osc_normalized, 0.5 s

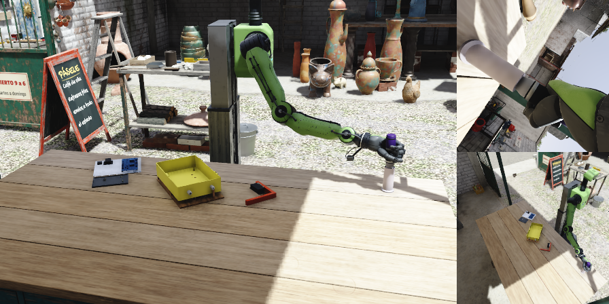R 679 -552 919, 55 -83 -10, 83 56 -7, 0, tips 34 60 103, 20 37 76, 5 38 75, -10 34 71. Base. Camera 407 -2246 1590, -21 91 -37, 98 21 -3

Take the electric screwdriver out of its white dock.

[-0.003, -0.003, 0.137, 0.001, -0.002, -0.016, 1.00, 0.004, 0.027, -0.018, 0.003, 0.021, -0.025, -0.003, 0.015, -0.027, -0.003, 0.025, -0.027, 0.000, 0.000, 0.000]
